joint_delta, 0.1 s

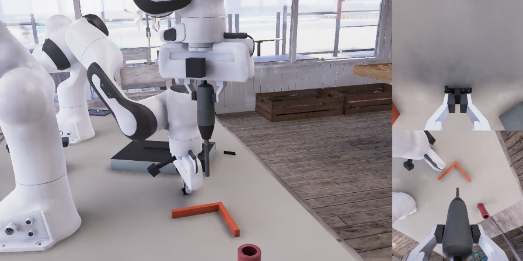R joints 5 -30 -21 148 -12 61 -58, 431 -469 323, 0 0 -100, 78 -63 0, 38. L joints 84 63 -32 75 38 52 47, 417 -277 19, 0 0 -100, -7 100 0, 7. Camera 260 -1189 486, 19 93 -31, 98 -21 -4

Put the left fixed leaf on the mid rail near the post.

R500499501499499502501462 L509471495525491505490493
